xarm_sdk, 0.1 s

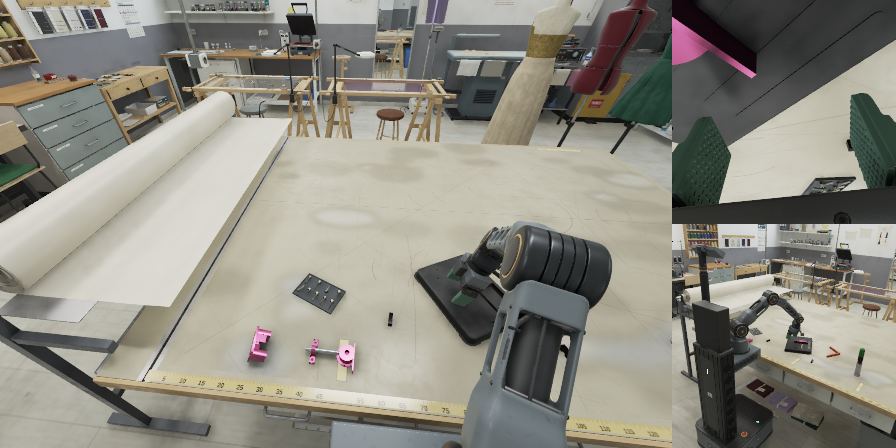R 542 -141 843, -2 28 -96, -99 10 5, 84. Base. Camera 25 174 1502, 76 7 -64, 9 -100 0
arm.set_servo_cartesian([542.4, -141.1, 842.8, 177.2, 15.9, -96.4])
arm.set_gripper_position(759)
base.move(0.0, 0.0, 0.0)

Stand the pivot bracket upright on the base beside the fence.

arm.set_servo_cartesian([534.3, -119.5, 845.4, 173.5, 19.1, -106.0])
